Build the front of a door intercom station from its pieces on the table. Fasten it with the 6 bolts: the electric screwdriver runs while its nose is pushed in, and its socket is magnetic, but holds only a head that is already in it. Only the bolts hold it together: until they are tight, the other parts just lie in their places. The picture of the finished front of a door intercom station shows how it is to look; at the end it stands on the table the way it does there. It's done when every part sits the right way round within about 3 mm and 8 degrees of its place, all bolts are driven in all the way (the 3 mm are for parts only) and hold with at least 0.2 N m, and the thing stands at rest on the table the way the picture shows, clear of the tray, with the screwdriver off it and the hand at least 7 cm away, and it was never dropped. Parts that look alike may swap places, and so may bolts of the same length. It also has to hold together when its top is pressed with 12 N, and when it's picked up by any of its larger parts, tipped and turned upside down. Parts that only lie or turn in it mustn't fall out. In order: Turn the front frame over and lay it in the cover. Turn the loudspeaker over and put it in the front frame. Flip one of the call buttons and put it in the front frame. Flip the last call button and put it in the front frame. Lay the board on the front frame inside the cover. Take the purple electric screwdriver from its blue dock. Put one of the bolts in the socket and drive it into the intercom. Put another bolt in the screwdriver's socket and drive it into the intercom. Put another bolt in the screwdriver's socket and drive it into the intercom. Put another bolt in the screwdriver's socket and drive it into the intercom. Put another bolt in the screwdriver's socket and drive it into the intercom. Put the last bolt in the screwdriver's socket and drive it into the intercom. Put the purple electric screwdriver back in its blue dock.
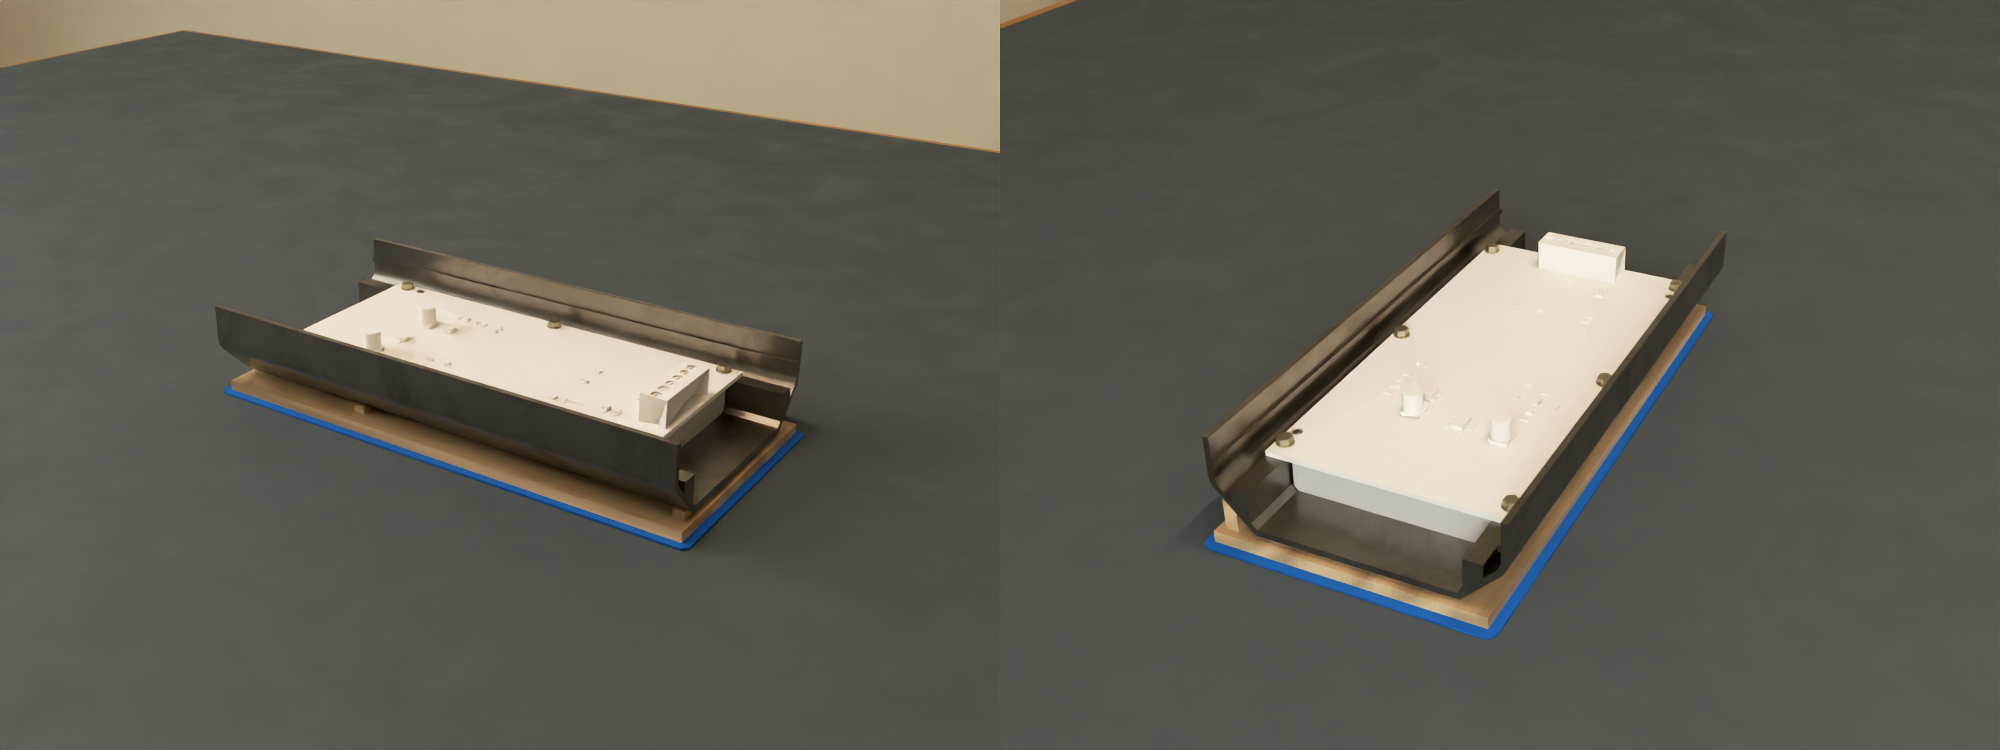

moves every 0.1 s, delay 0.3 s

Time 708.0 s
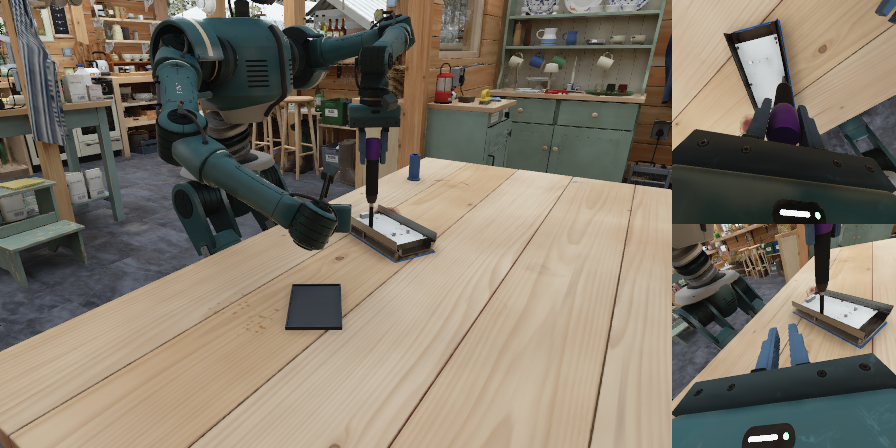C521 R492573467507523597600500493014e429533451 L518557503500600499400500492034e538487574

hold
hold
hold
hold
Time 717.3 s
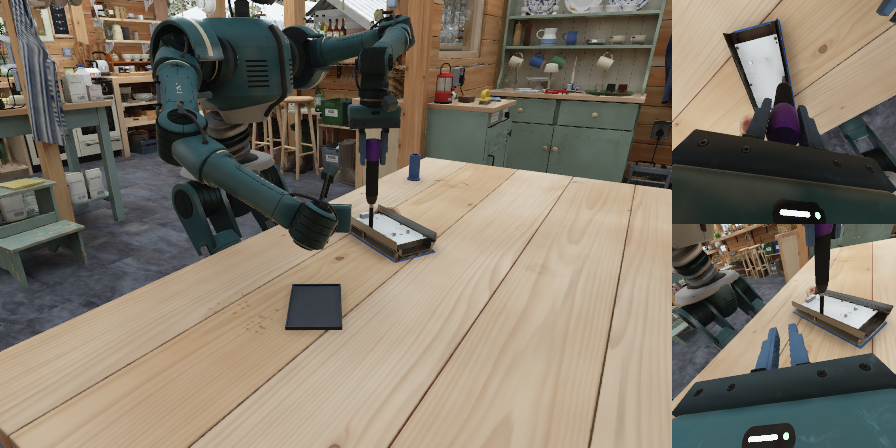C521 R492573467507523597600500493014e429533451 L518558503500600500400500493034e537487574

L500482500
L501477501500501500500
L502474504500503500500
L505474512500508500500
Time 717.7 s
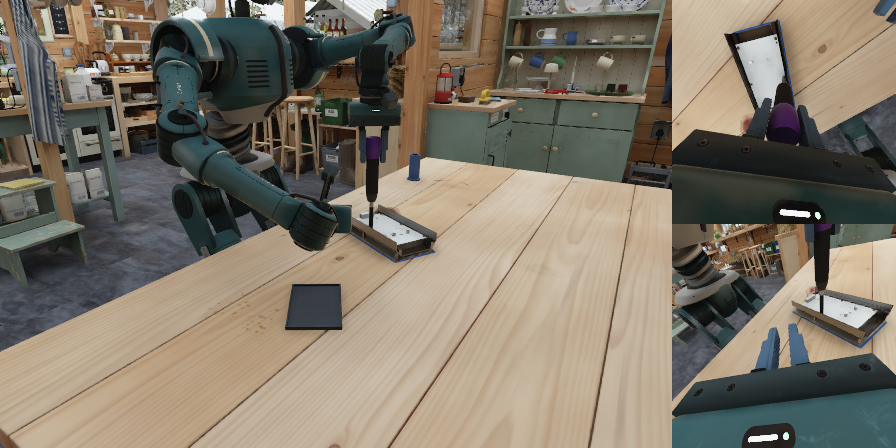C521 R492573466507523597600500493014e429533451 L518556503500600499400500493034e538486575

L507475520500513500500
L511480530500519500500
L514487539501525500500e514493538
L516491545501528500500
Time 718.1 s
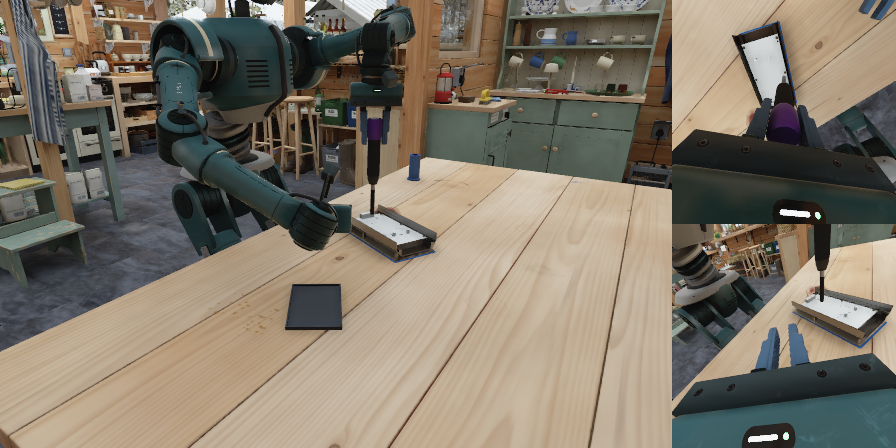C521 R492573466507523597600500493014e429533451 L519545506500600499400500499034e538481578

L516494548501529500500
L517495548500528500500
L517494549500526500500
L517495549501522500500e504504552
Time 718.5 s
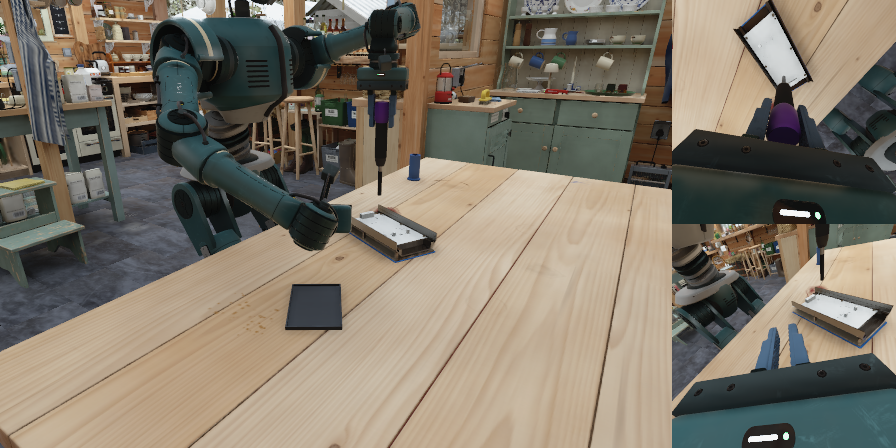C521 R492573466507523597600500493014e429533451 L525539522500600500406500534034e544478594

L517496549501520500500
L516496549501518501500
L516495549500516501500
L515495550500514500500
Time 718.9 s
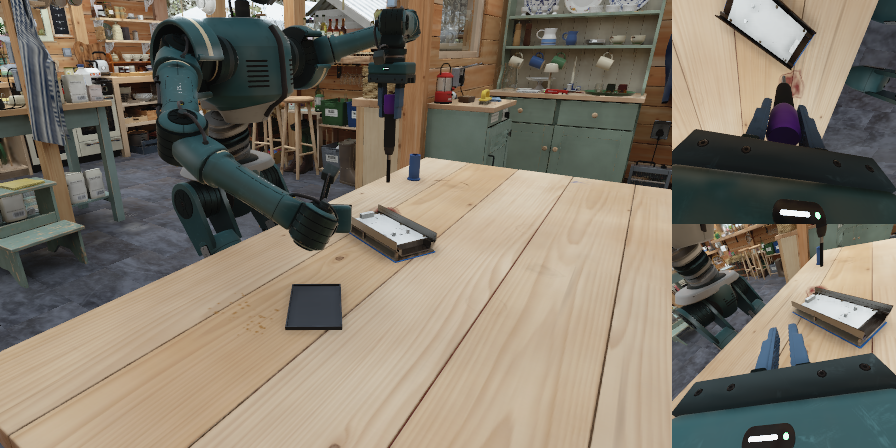C521 R492573466507523597600500493014e429533451 L532537543500600499426501567034e547480617

L515495550501514500500e484509550
L516495548501513500500
L516495548501511500500
L518494548500509500500
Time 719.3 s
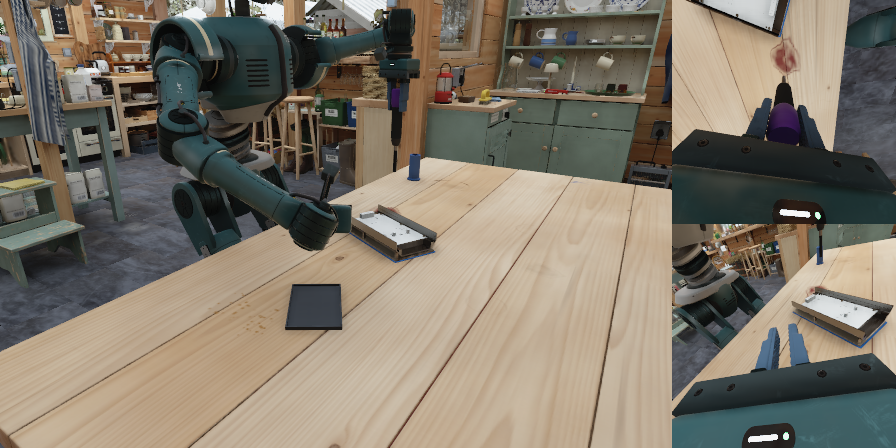C521 R492573466507523597600500493014e429533451 L539535565500600499445501584034e544485641

L518494549500508500500
L518494548501507500500
L517495547501507500500
L518495547500508500500
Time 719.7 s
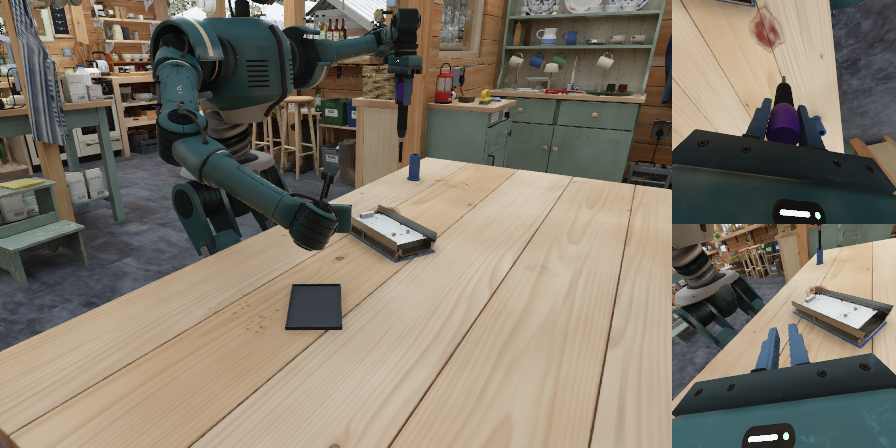C521 R492573466507523597600500493014e429533451 L546533586500600499461500592034e535491660

L518495548500508500500
L518495550501507500500
L518494550501507500500
L519494549500507500500
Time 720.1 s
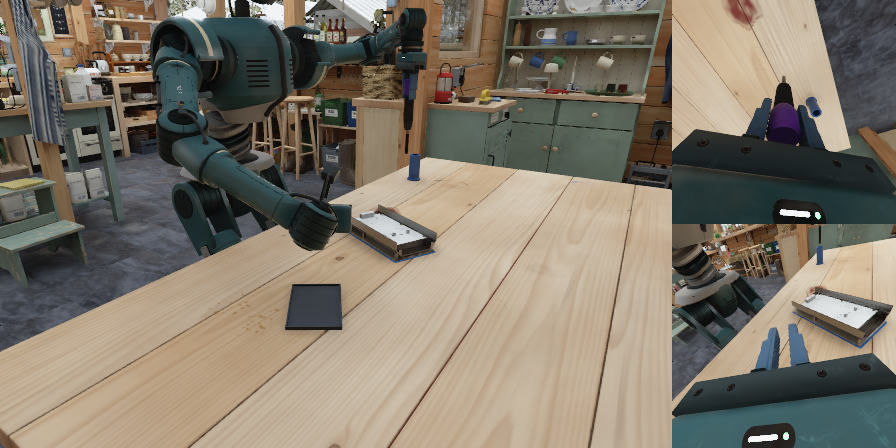C521 R492573466507523597600500493014e429533451 L553531607500600499472501596034e524498673

L518495547500507499500
L515499542501507499500
L512504536501505500500e490509505
L509509526500503500500
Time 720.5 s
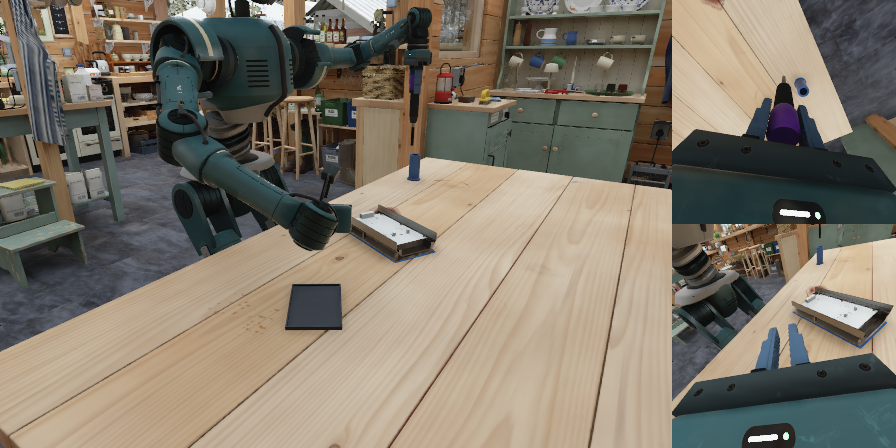C521 R492573467507523597600500493014e429533451 L561529629500600499483500599034e514503680

L506511516500502500500
L503509508
L501507503501501500500
L500504500
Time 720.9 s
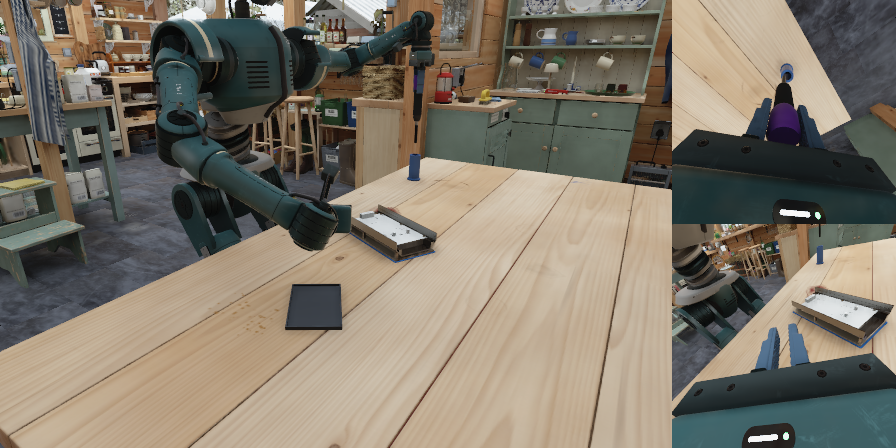C521 R492573467507523597600500493014e429533451 L566531645500600500491500600034e509506683

hold
hold
hold
hold
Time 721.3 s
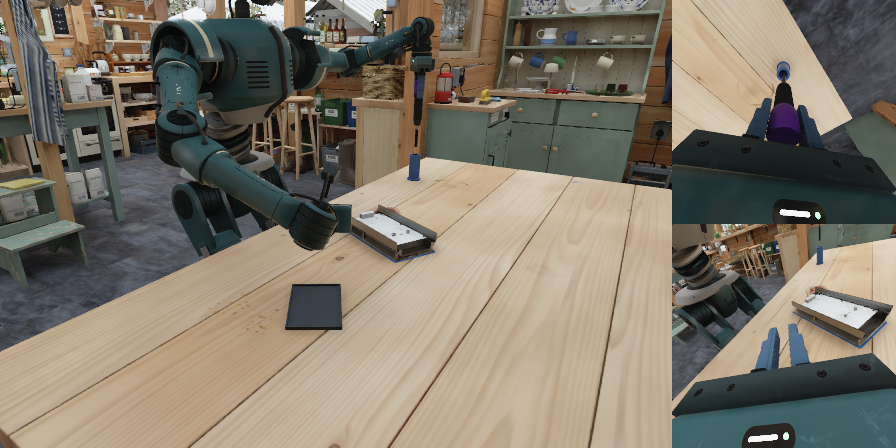C521 R492573466507523597600500493014e429533451 L567535647500600501493499600034e507507684

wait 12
L500500500
L500503500
L499507500
L499513499
L499519499
L499524499
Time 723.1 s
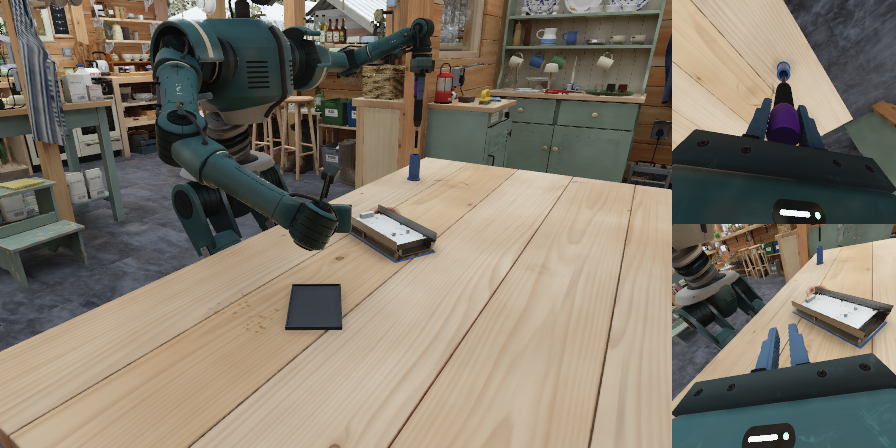C521 R492573467507523597600500493014e429533451 L567536647500600500493500600034e507507684

L500527500e493505502
L500529500
L501527499
L500523500
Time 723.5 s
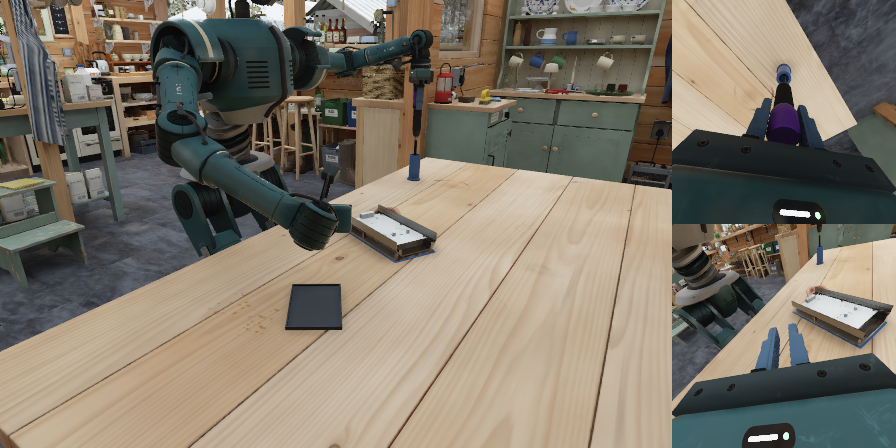C521 R492573466507523597600500493014e429533451 L567546647500600501493499600034e505507685

L500516500
L500512500
L499509500
L499507499
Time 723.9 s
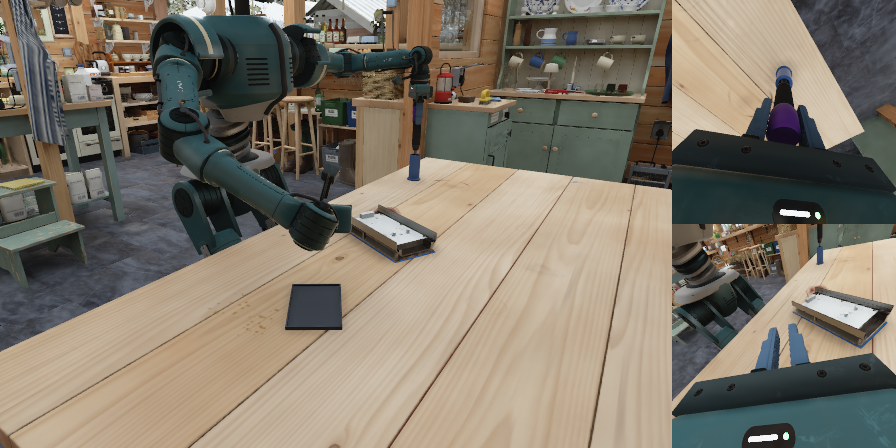C521 R492573467507523597600500493014e430532451 L567557647500600501493499600034e503508686

L499506499
L500504500
hold
hold
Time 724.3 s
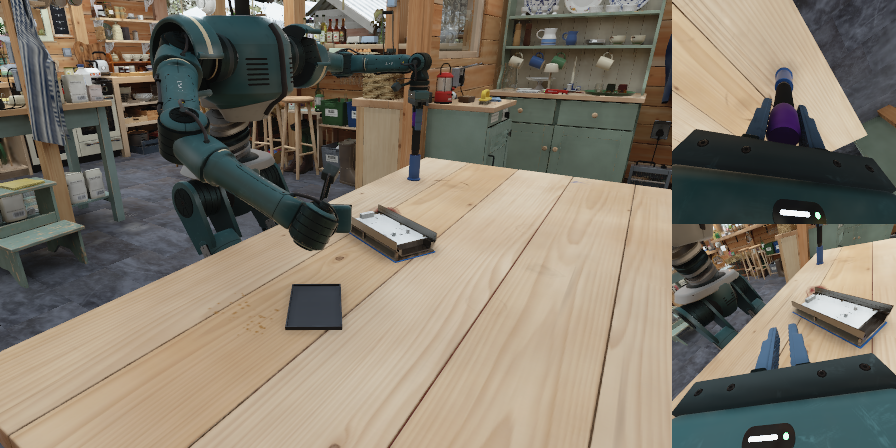C521 R492573467507523597600500493014e430532451 L567562647500600500493500600034e502508686

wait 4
L499500500499500500525
hold
hold
hold
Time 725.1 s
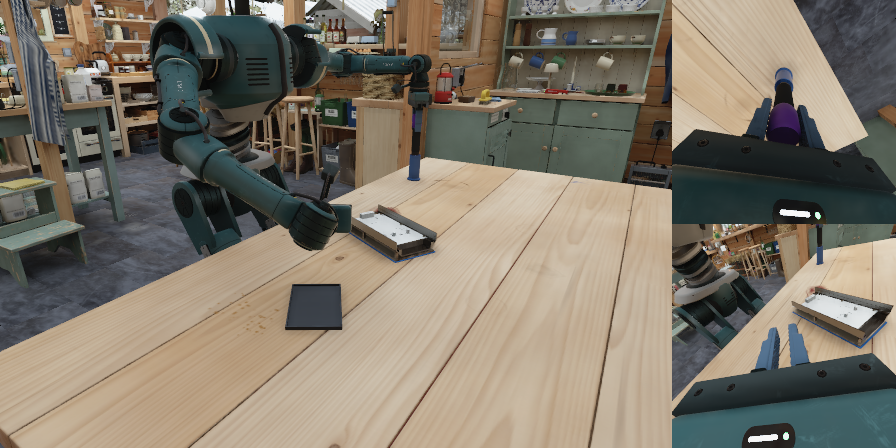C521 R492573467507523597600500493014e430532451 L567562647500600501493499600034e502508686

hold
hold
hold
L501496500
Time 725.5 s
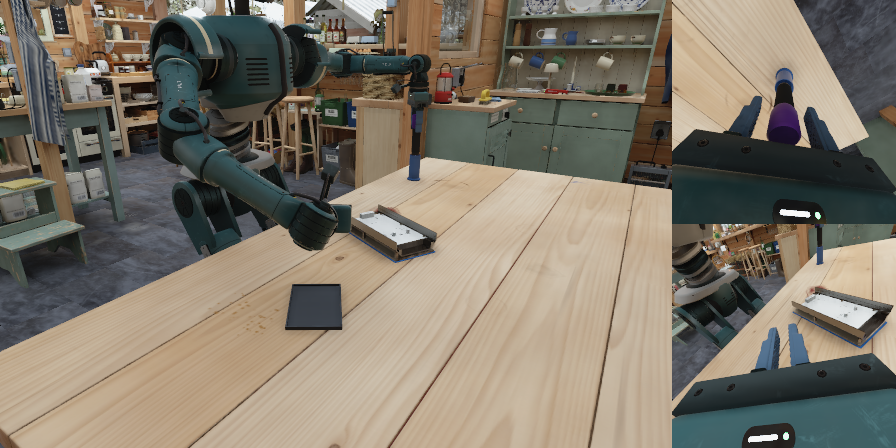C521 R492573466507523597600500493014e430532451 L567562647500600500493500600059e502508686

L501491500
L499482500e501503499
L498473500
L499466500
L499464500
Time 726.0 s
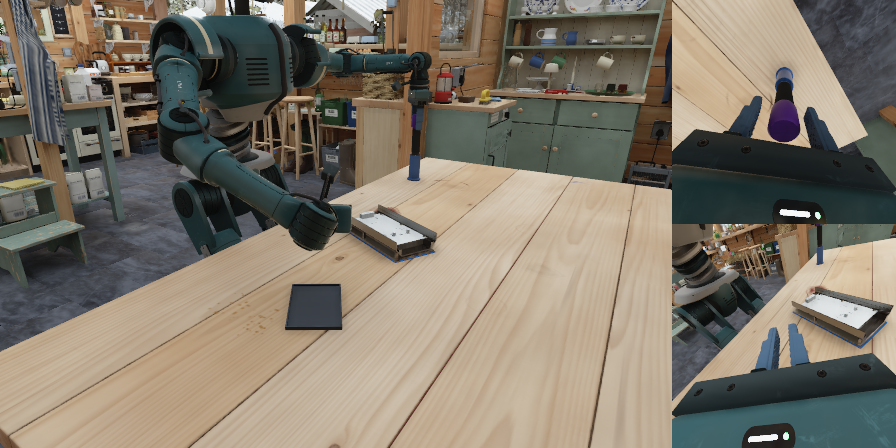C521 R492573467507523597600500493014e430532451 L567560647500600500493500600059e502508686

L499464499
L500468499e510499496
L501476499
L501484500
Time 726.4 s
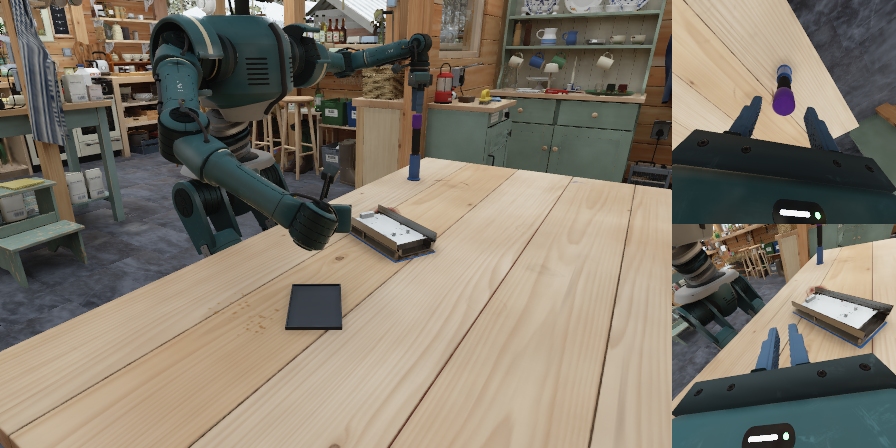C521 R492573467507523597600500493014e430532451 L566545647500600500493500600059e503508685

L500492501
L500498500
hold
hold
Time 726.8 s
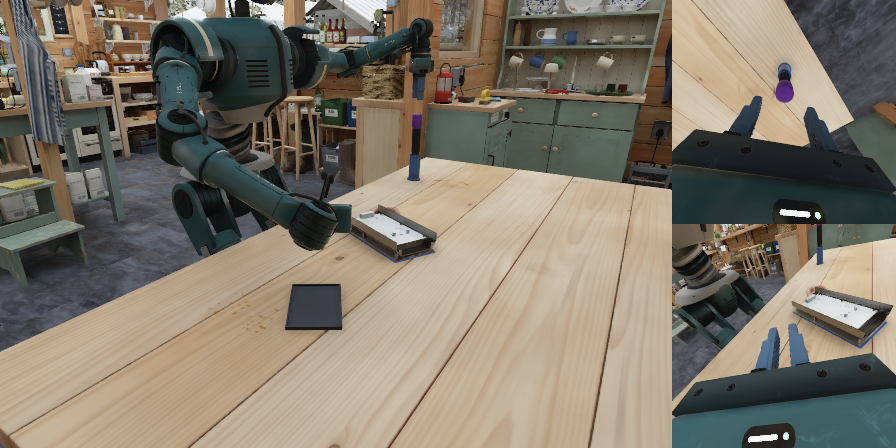C521 R492573466507523597600500493014e429533451 L566535647500600500493500600059e507507684

hold
hold
hold
hold
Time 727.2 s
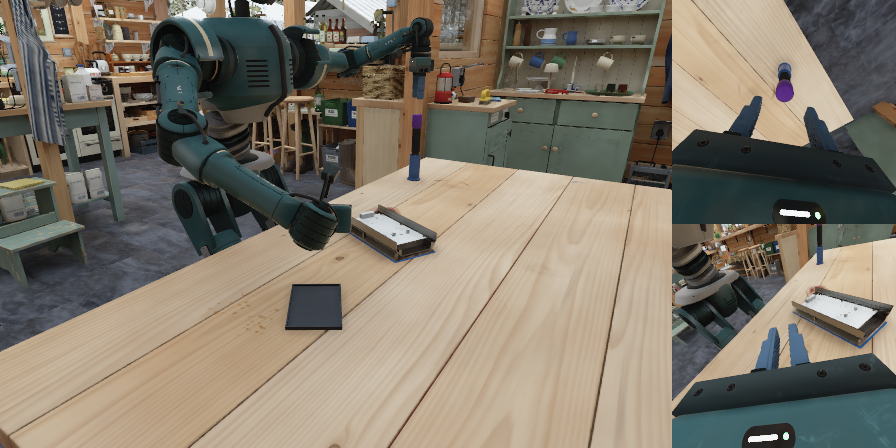C521 R492573466507523597600500493014e429533451 L566535647500600500493500600059e507507684

hold
hold
hold
hold
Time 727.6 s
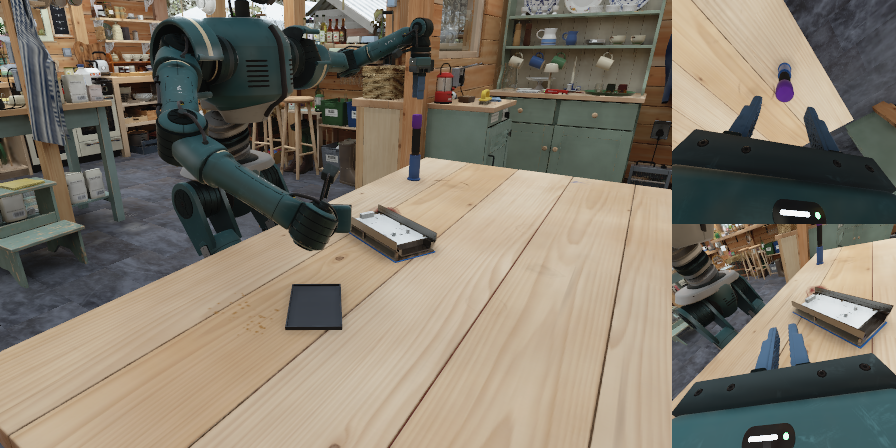C521 R492573466507523597600500493014e429533451 L566535647500600500493500600059e507507684

hold
hold
hold
hold
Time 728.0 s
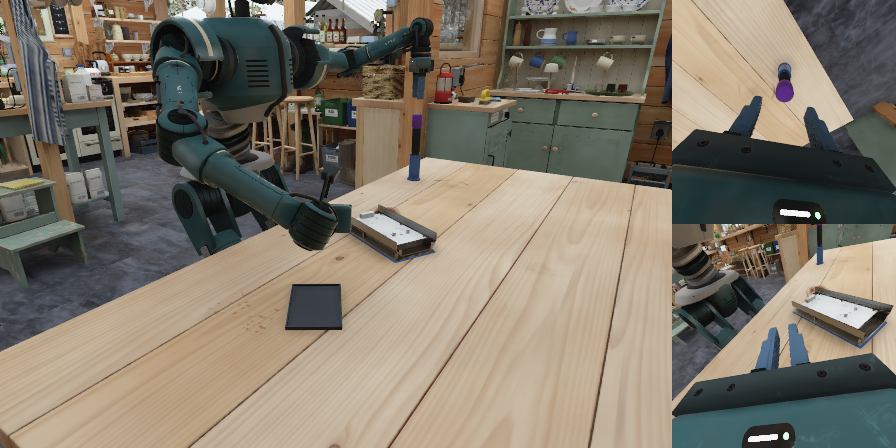C521 R492573467507523597600500493014e429533451 L566535647500600500493500600059e507507684

done
